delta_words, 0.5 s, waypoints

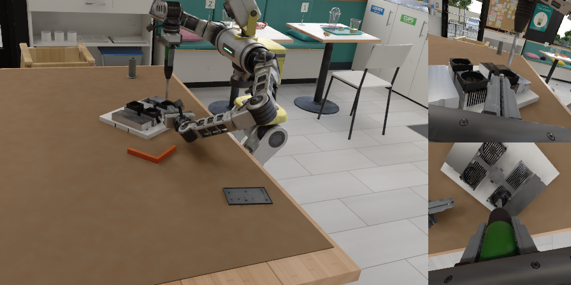R -128 556 1842, 0 100 0, -38 0 92, 37. L -97 708 1700, -39 -1 92, 92 0 39, 2. Base. Camera 818, 5 44 90, 99 -11 0

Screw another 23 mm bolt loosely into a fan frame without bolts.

R right 15 up 40 near 103 tipaway 0 close 37 L right 0 open 3 B500500500
